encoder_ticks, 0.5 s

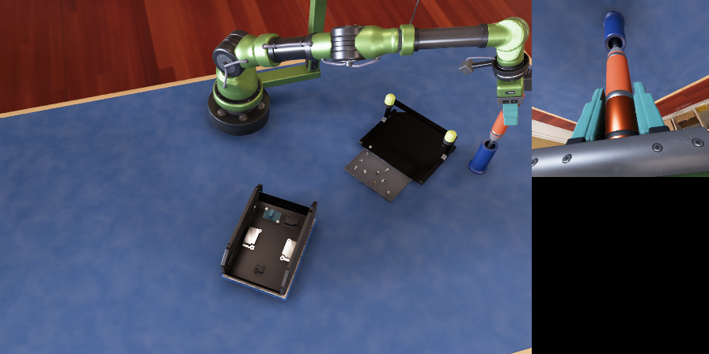R joints -44 61 55 34 -78 91 -14, 343 557 210, 19 31 -93, -85 52 0, 35. Camera 962 -178 1086, -55 15 -82, 26 97 0
1552,2737,2677,2439,1157,3087,1891,35

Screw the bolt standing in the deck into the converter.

1628,2638,2745,2564,1150,3066,1958,0
